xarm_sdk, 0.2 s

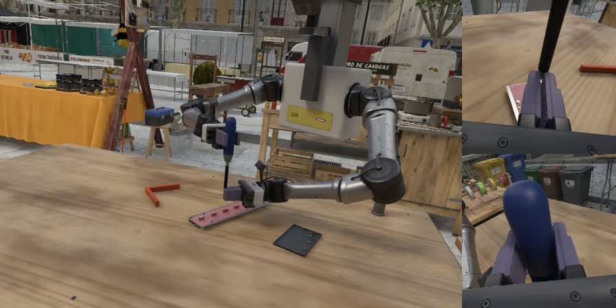R 565 37 273, 27 96 1, 96 -27 0, 31. L 554 35 93, 90 -43 0, -43 -90 0, 3. Base. Camera 1240 689 501, -69 -66 -28, -71 70 9
right.set_servo_cartesian([565.2, 37.5, 273.2, -1.6, -89.2, -103.9])
right.set_gripper_position(284)
left.set_servo_cartesian([554.1, 35.2, 93.0, -154.1, -89.9, -51.6])
left.set_gripper_position(24)
base.move(0.0, 0.0, 0.0)

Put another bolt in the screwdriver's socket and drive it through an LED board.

right.set_servo_cartesian([565.8, 35.7, 273.3, -17.5, -89.2, -88.0])
right.set_gripper_position(2)
left.set_servo_cartesian([555.6, 35.1, 94.8, -8.5, -89.9, -197.2])
left.set_gripper_position(49)
